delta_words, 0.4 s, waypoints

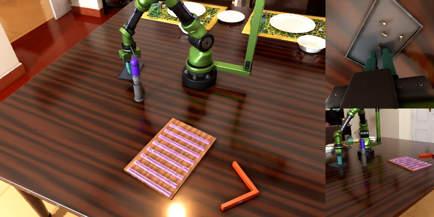R -193 796 1167, -2 100 5, 86 -1 51, 16. Camera 819, -3 68 74, 100 4 0

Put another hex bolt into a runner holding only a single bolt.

R down 9 near 2
